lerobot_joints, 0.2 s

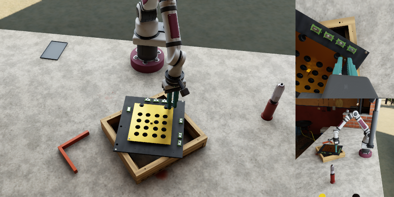R joints -23 32 108 -12 46 164, 356 153 92, 0 1 -100, -44 90 1, 12. Camera 1135 170 966, -67 -10 -73, -15 99 0
{"j1.pos": -23.3, "j2.pos": 31.7, "j3.pos": 108.1, "j4.pos": -12.2, "j5.pos": 46.4, "j6.pos": 164.4, "grip.pos": 15}

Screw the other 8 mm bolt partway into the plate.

{"j1.pos": -23.2, "j2.pos": 30.0, "j3.pos": 107.8, "j4.pos": -12.9, "j5.pos": 48.9, "j6.pos": 163.6, "grip.pos": 15}
